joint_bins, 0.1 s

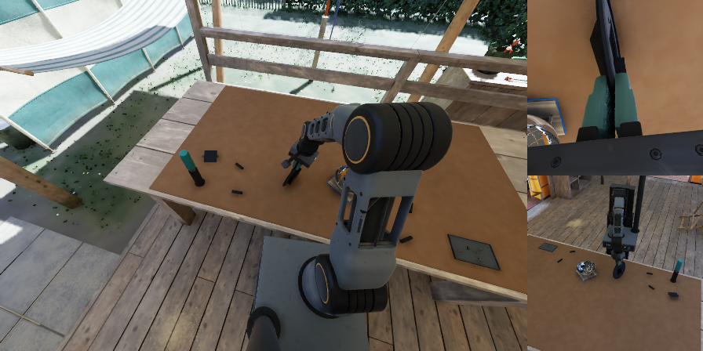R joints -10 23 114 10 38 33, 478 97 148, 6 12 -99, 50 85 14, 5. Torso joints 480. Base. Head 8 56. Camera 11 176 736, 55 8 -83, 14 -99 0

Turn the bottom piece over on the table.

135 125 137 149 119 103 0 128 128 128 128 128 128
